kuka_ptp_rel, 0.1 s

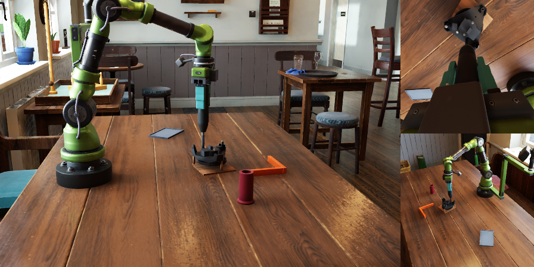R joints 3 12 17 98 -27 83 18, 383 83 214, 0 2 -100, -45 -89 -1, 36. Camera 201 -1313 489, 12 96 -26, 99 -12 0

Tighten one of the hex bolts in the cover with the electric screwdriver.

PTP_REL {A1 -0.03, A2 0.10, A3 0.00, A4 0.13, A5 0.07, A6 -0.29, A7 0.15}
GRIP(0.3)
